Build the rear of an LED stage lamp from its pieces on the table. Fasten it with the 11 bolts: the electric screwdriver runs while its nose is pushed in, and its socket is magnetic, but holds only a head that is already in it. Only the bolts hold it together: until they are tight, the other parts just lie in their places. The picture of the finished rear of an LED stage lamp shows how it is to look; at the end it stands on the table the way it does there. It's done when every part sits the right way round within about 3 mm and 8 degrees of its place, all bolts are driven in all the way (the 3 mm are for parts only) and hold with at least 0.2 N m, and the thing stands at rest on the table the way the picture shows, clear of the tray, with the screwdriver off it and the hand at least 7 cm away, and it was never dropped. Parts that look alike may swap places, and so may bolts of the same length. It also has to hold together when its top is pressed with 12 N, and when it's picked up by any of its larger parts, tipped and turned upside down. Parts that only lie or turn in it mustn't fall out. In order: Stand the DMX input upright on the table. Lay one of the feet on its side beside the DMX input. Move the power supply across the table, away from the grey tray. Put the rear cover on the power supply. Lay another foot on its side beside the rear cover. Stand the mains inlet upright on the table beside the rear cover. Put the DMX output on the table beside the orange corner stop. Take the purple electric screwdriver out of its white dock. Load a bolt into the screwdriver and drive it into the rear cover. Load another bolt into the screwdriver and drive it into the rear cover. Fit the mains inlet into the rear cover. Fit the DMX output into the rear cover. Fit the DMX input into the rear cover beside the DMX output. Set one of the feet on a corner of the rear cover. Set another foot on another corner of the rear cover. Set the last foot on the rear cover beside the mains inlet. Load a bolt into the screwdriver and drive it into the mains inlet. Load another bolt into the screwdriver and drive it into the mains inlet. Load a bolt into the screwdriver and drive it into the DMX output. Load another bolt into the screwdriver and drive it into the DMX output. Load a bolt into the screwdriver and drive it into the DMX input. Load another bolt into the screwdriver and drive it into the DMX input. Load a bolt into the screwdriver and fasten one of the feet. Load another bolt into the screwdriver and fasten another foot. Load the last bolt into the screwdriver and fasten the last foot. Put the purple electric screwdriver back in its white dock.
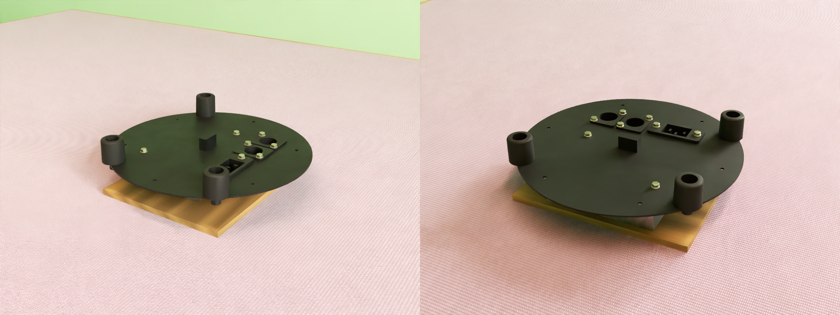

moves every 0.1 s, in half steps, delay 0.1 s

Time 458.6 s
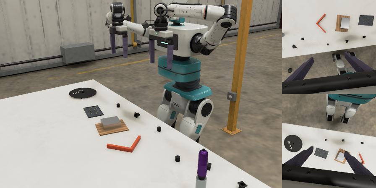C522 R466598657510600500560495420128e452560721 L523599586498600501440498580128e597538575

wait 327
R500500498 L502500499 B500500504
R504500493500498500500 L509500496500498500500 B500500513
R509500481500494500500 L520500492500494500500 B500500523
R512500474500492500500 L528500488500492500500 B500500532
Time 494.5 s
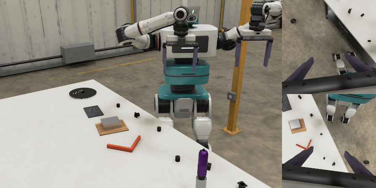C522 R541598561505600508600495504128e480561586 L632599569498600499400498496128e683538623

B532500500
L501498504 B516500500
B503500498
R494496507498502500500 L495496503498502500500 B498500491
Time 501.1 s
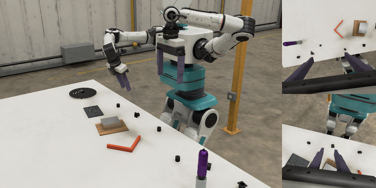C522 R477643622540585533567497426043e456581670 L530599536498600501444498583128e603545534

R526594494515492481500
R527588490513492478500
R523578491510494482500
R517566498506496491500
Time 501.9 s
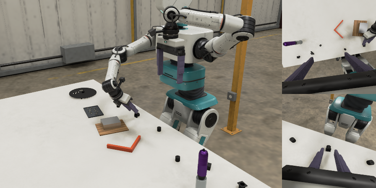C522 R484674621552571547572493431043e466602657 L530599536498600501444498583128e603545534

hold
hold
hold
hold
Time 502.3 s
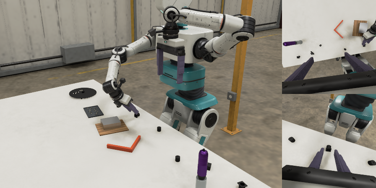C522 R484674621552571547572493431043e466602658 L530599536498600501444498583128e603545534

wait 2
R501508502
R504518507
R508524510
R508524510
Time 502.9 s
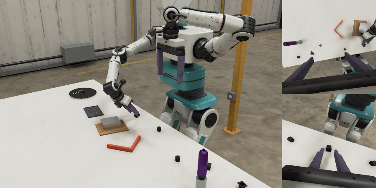C522 R486678622552571547572493431043e466604658 L530599536498600501444498583128e603545534

R508526510
R508526510
R504518507
hold
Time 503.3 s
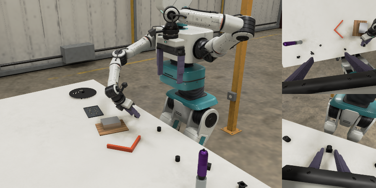C522 R487682624552571547572493431043e466607660 L530599536498600501444498583128e603545534

hold
R500500500500500500460
R500500500500500500460
R500500500500500500460
hold
R500500500500500500462
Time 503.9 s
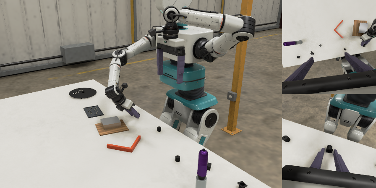C522 R487682624552571547572493431025e466607660 L530599536498600501444498583128e603545534

hold
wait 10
R500488500
R500472500
R497466505502504511500
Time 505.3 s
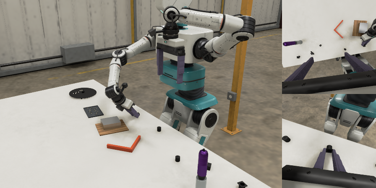C522 R487681624552571547572493431025e465605660 L530599536498600501444498583128e603545534

R492470515506512528500
R487482520510522545500
R487492522511528556500e485448505
R487498522508532562500
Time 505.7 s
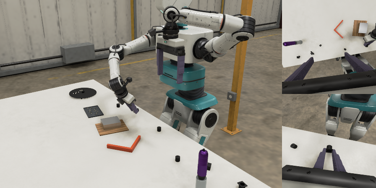C522 R486675627537581546562515423025e460595664 L530599536498600501444498583128e603546534

R485498521503534564500
R483498521497536565500
R483498521491536564500
R483496521487536563500
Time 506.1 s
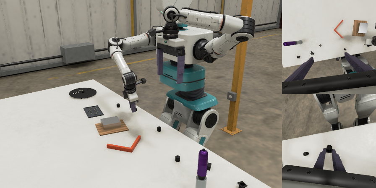C522 R485675633500592539521538410025e460585662 L530599536498600501444498583128e603546535

R485494521483536562500
R485496519477536560500
R486496517472534559500
R485496513468532556500
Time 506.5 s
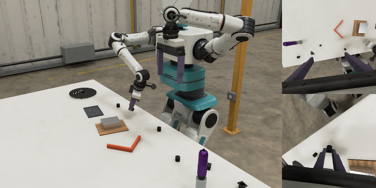C522 R484675636470591530485526405025e464579657 L530599536498600501444498583128e603546534

R488498509465530553500
R489508510475522537500
R495520511490510514500
R498526510
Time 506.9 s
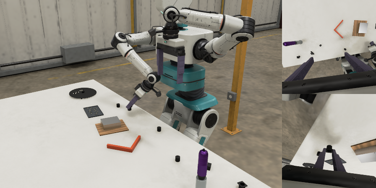C522 R482678638445581519463497407025e468581652 L530599536498600501444498583128e603546534

R501524504500500500500
R500514500
R502508500
hold
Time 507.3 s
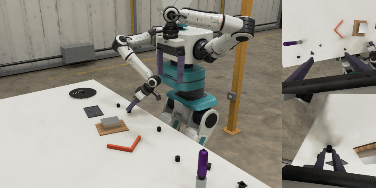C522 R482682639445581520463497407025e469584651 L530599536498600501444498583128e603546534

R500502500500500500515
R500500500500500500514
R500500500
hold
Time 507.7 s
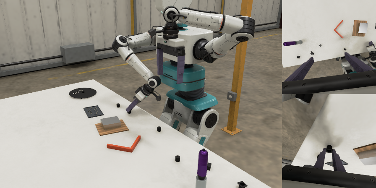C522 R482683639445581519463497407039e469584651 L530599536498600501444498583128e603546534

hold
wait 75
R500498500
R505486497
R512472495
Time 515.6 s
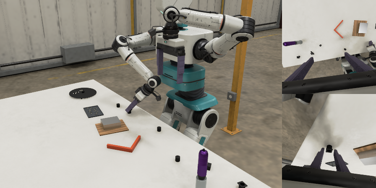C522 R483681639445581520463497407039e469583651 L530599536498600501444498583128e603546534

R508460502
R498454516
R478460540
R459468562
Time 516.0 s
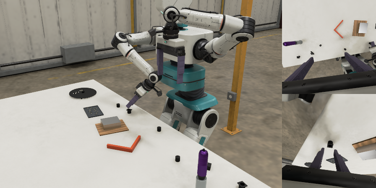C522 R482672643445581519463497407039e466576655 L530599536498600501444498583128e603546534

R450472570
R448472570
R450472570
R452470573
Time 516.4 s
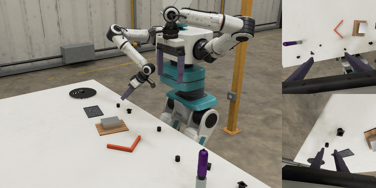C522 R472667657445581519463497407039e457567672 L530599536498600501444498583128e603546534

R461474563
R471480546
R482488524
R494496509
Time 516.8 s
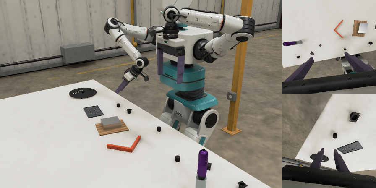C522 R464662669445582519463497407039e454561686 L530599536498600501444498583128e603546534

hold
hold
hold
hold
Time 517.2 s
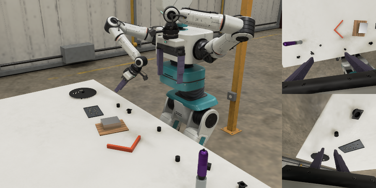C522 R464661670445581519463497407039e454561685 L530599536498600501444498583128e603546534

L499502498
L495508495501500502500
L492514490501500506500e509504496
L492520484502500509500
L489526479502500511500e515512495
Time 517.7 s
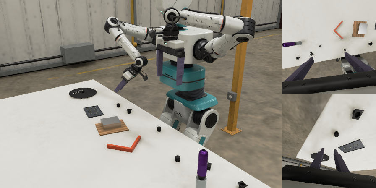C522 R464661670445581520463497407039e454561685 L529601534495600502444496583128e605547534

L485534476503500513500
L484536474503500515500e519518496
L483544467502500517500e523518497
L480548464499502520500e526524496
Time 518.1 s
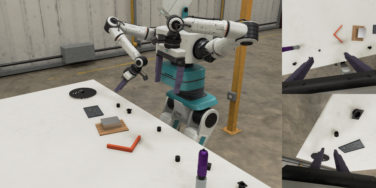C522 R464662669445581519463497407039e454561685 L525609528485599504445488583128e609551533

L478554462499502522500e526532494
L478560462501502523500e528536494
L480566462498502524500e528540494
L480568462496502526500e532544495
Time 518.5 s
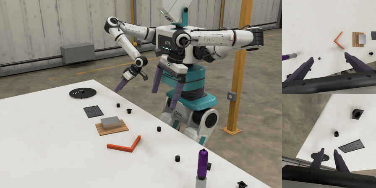C522 R464661670445581519463497407039e454561685 L520622520469595505449479584128e614559531

L479572466495504528500e531546497
L478578470495506530500e530550497
L479580476493506531500e529556499
L479580485489508530500e529560501
